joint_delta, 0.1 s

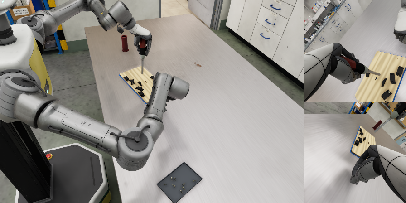R joints 60 49 -58 102 100 -64 -45, 608 -106 25, 2 1 -100, -17 99 1, 0, tips 19 46 122, 19 58 123, 7 48 70, -11 45 62. L joints 78 64 -67 132 60 -81 71, 594 151 204, -1 9 -100, -97 26 3, 1, tips 16 -38 134, 30 -66 138, 5 -45 127, -11 -47 60. Torso joints 604. Base. Camera 327 -848 794, 22 70 -67, 95 -30 0

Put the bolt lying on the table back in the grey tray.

R483542532546503510405500t500503498i500497499m500499500r500499500 L505482506476519508493499t502458479i488536482m500505497r500500500
